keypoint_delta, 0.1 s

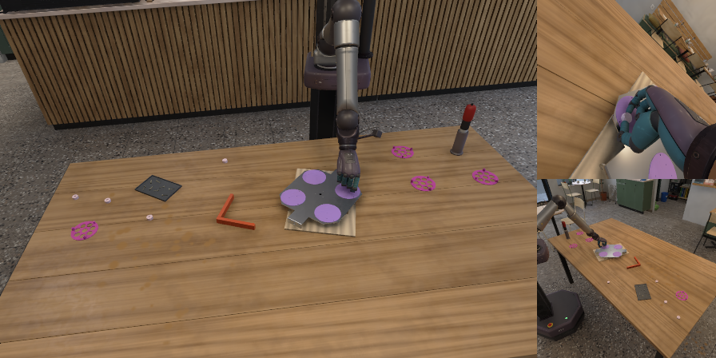R 250 855 1002, -3 100 -1, -1 -1 -100, 7, tips 18 31 107, 18 61 107, 6 44 66, -10 42 59, -22 41 53. Base. Camera 877, -3 62 78, 100 4 0

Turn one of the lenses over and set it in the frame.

R500500500500500504500500495t500498500i500502500m500500500r500500500l500500501
